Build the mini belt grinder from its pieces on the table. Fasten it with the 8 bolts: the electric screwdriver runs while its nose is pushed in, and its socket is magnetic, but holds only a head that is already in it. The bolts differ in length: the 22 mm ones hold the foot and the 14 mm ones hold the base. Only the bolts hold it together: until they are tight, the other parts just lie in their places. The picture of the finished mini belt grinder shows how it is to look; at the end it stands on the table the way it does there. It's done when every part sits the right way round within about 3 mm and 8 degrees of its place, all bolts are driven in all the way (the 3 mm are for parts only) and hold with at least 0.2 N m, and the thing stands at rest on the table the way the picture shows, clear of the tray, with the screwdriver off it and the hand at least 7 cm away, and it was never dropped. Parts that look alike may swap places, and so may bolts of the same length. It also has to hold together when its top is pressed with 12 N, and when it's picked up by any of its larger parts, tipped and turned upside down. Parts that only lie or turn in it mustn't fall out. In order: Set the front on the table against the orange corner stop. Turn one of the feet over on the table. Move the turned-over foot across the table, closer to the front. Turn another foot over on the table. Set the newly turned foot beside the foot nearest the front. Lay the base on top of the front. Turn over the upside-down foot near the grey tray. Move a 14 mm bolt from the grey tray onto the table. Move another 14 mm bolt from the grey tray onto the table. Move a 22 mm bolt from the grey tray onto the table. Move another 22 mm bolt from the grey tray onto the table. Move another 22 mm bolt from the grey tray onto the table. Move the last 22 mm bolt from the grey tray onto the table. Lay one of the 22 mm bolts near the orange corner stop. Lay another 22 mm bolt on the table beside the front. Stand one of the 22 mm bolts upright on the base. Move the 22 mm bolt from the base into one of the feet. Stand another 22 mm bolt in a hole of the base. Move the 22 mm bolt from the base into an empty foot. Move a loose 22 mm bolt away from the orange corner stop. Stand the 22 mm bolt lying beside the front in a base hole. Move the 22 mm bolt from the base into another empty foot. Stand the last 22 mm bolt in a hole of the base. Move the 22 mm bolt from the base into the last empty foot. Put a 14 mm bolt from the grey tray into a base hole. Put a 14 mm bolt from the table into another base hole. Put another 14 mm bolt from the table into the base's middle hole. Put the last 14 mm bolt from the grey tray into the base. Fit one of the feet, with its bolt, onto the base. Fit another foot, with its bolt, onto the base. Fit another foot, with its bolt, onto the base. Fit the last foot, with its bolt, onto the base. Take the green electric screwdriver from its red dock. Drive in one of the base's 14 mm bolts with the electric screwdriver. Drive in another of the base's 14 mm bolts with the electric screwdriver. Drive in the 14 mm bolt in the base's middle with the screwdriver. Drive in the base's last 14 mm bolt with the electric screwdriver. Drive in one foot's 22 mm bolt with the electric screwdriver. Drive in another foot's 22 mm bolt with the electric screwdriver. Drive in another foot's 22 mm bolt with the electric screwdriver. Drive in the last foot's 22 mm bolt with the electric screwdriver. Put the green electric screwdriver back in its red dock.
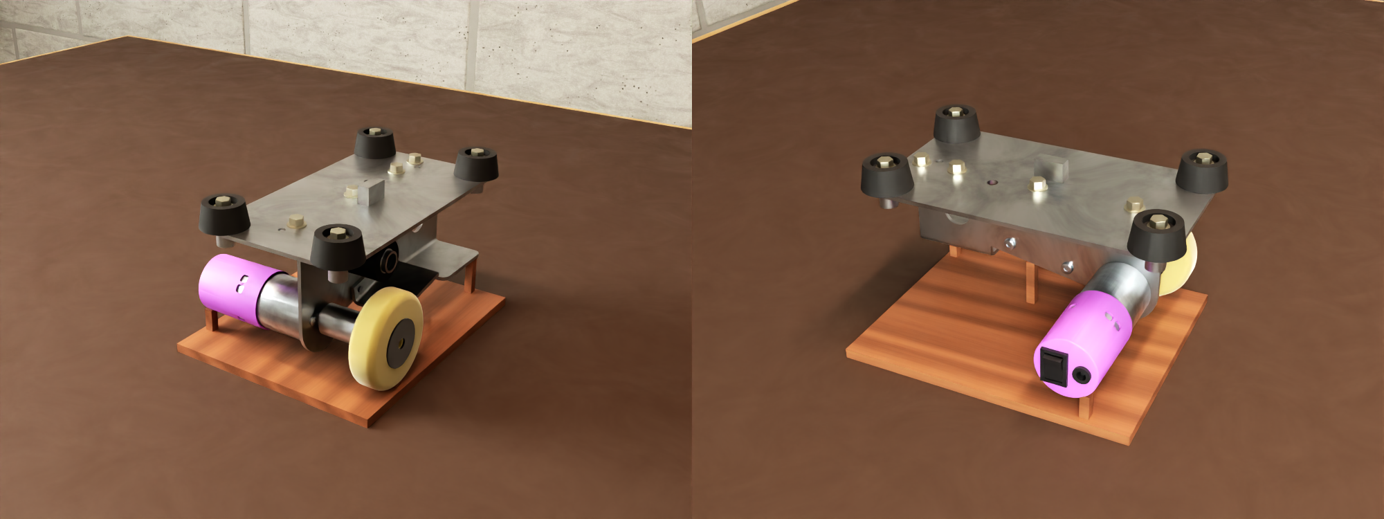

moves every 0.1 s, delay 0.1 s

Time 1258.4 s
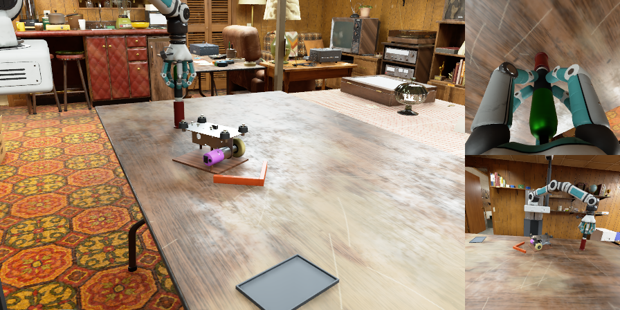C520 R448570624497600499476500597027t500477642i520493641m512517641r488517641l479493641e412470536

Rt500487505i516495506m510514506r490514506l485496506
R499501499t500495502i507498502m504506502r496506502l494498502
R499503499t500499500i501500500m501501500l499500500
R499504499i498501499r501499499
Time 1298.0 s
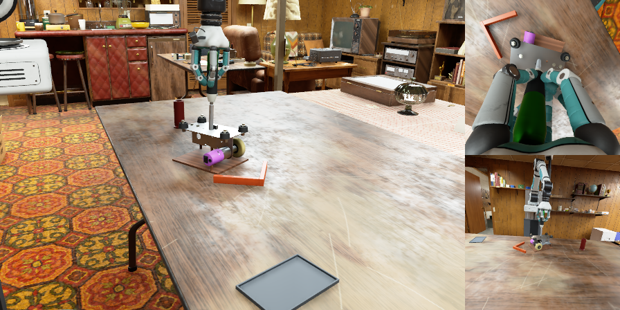C520 R482551537495600495476504597018t500473647i514490646m511502641r504512641l491512638e422426492

Rt498522489i493510495
Rt498522489
Rt498522489l516485494
R500502498t498522489i492510495
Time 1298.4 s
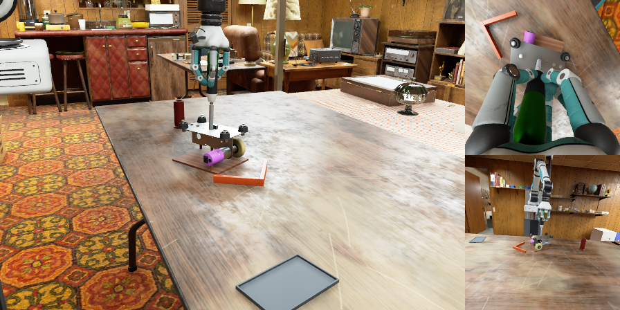C520 R482551537495600495476504597018t500473647i514491646m511502641r504512641l491512638e422426492

R500499498t498522489
R500495498t498522489i493511495m488496493
R501491498t498522489l516485493
R501489498t498522489l517485493
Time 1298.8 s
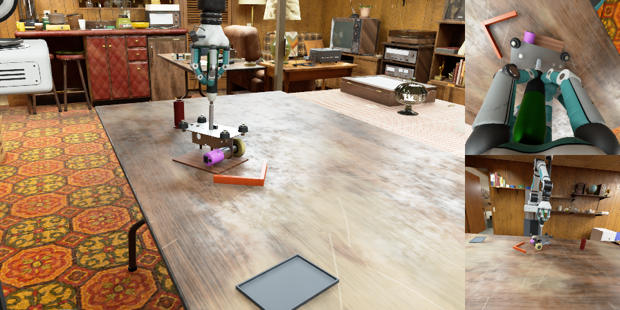C520 R482550537495600495476504597018t500472647i514491646m511502641r504512641l490512638e421425491

R500486499t498522489i482510486l516485494
R498488499t498522489
Rt498522489i486510489l517486493
Rt498522489i487510491
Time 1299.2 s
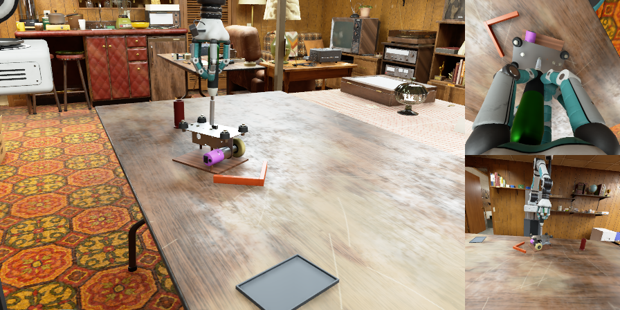C520 R482546537496600496476503597017t500472647i512491645m509502640r503511642l489511639e419423490

Rt498522489l518486492
Rt498522489i488510491
Rt498522489
R503497496t498522489
R509497493t498522489
